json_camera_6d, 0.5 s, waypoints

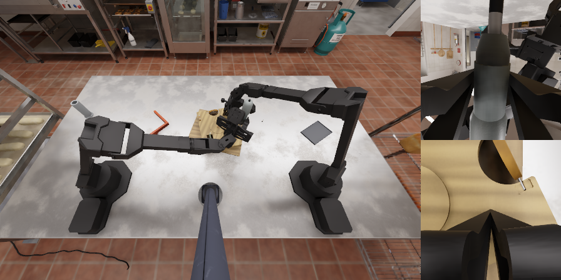R 79 -141 778, -34 41 85, 21 -85 49, 0. L 144 -100 602, 57 -61 55, -81 -51 27, 29. Head 0 60. Camera 1412, 0 -50 -87
{"right": {"position": [0.079, -0.141, 0.778], "rotation": [-0.918, -0.343, -0.199, 0.209, -0.846, 0.491], "gripper": 0.000}, "left": {"position": [0.144, -0.100, 0.602], "rotation": [-0.119, 0.604, 0.788, -0.813, -0.514, 0.272], "gripper": 0.029}, "head": [0.001, 1.046]}

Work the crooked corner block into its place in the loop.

{"right": {"position": [0.079, -0.141, 0.778], "rotation": [-0.918, -0.344, -0.200, 0.209, -0.845, 0.491], "gripper": 0.000}, "left": {"position": [0.145, -0.107, 0.591], "rotation": [-0.114, 0.600, 0.792, -0.813, -0.514, 0.273], "gripper": 0.019}, "head": [0.001, 1.046]}
